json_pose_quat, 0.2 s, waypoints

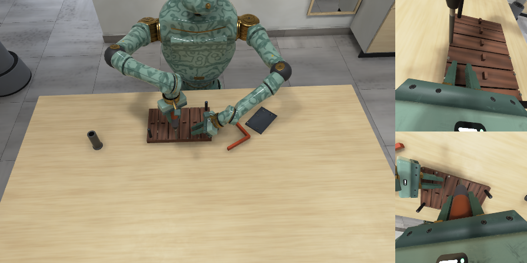R 580 -117 190, 0 0 -100, 50 -87 0, 34. L 549 -34 47, -6 -80 -60, -100 8 0, 20. Base. Camera 1361 -21 1190, -58 0 -82, 2 100 -1
{"right": {"position": [0.580, -0.117, 0.190], "rotation": [0.001, 0.966, 0.259, 0.000], "gripper": 0.034}, "left": {"position": [0.549, -0.034, 0.047], "rotation": [0.329, 0.606, -0.658, 0.303], "gripper": 0.020}, "base": [0.000, 0.000, 0.000]}

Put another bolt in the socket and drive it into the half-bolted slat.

{"right": {"position": [0.580, -0.117, 0.192], "rotation": [-0.001, 0.966, 0.258, 0.002], "gripper": 0.000}, "left": {"position": [0.548, -0.033, 0.047]}, "base": [0.000, 0.000, -0.001]}
